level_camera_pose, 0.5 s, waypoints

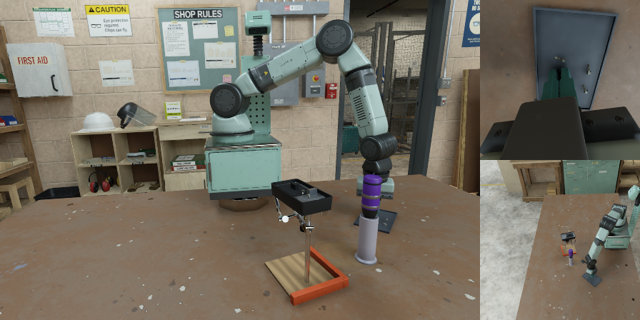R 396 375 733, 5 99 9, 91 0 -41, 6. Camera 391, -1 24 97, 100 4 0
R599594433505599509591500459006

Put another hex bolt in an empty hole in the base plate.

R598590432505599509591500459000
